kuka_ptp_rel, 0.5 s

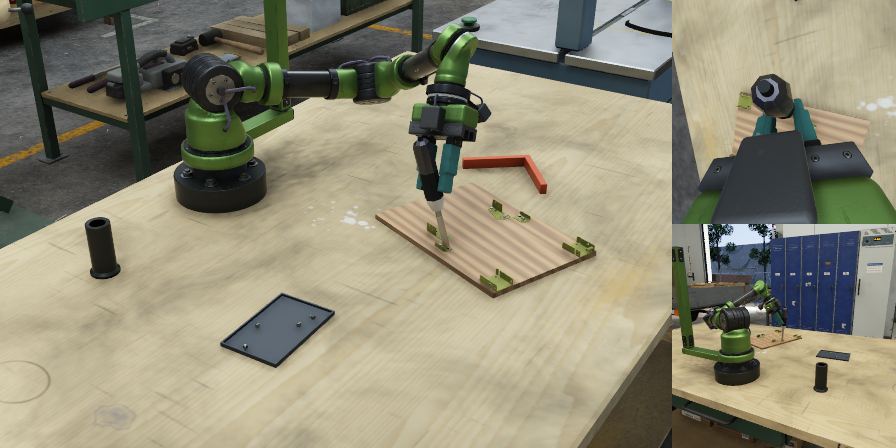R joints -64 102 -118 101 40 114 16, 438 30 887, 16 -50 -85, -98 -2 -18, 28. Camera 1064 -1059 1503, -53 70 -48, 80 59 -2

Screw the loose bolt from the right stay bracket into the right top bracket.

PTP_REL {A1 -0.05, A2 0.03, A3 0.04, A4 0.27, A5 0.06, A6 -0.11, A7 -0.14}
GRIP(0.0)
